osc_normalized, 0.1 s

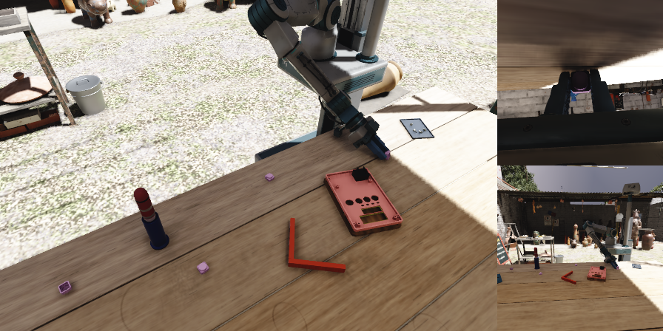R 181 515 17, -32 77 -54, -92 -39 -1, 22. Base. Camera 928 946 688, -35 -63 -69, -86 50 -2

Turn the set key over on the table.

[0.000, 0.001, -0.002, 0.000, 0.000, 0.000, 0.33, 0.000, 0.000, 0.000]
